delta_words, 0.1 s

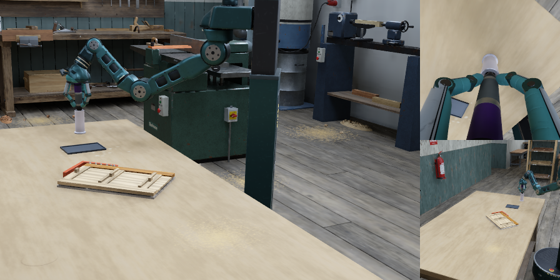R -526 468 2289, 0 100 0, 89 0 46, 23, tips 0 -21 151, 17 10 151, -16 9 150. Base. Camera 593, 1 26 97, 100 -3 0

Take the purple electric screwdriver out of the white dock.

R up 36 tipaway 0 close 15t500523487i475482482m525486483
